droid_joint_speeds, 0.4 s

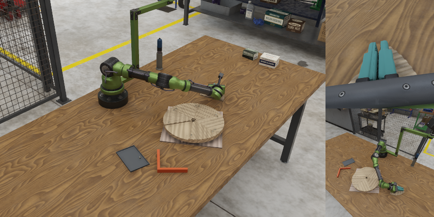R joints -13 89 58 49 -9 72 55, 366 491 27, -52 79 -34, 84 55 0, 6. Camera 1272 -1065 1079, -53 63 -57, 76 65 2

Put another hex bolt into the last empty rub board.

[0.23, -0.09, 0.02, 0.45, 0.08, -0.24, 0.01, 0.94]
